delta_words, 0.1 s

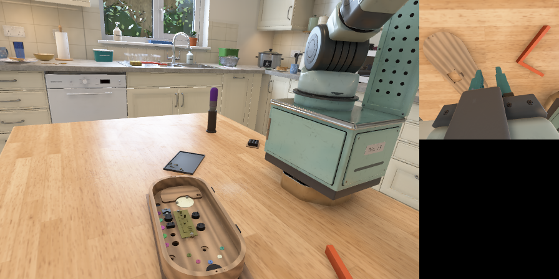R 296 246 164, -1 100 2, -62 -2 78, 30. Camera 370, 2 35 94, 100 -7 0

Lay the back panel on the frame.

R right 48 down 8 near 28 tipnear 1 ccw 5
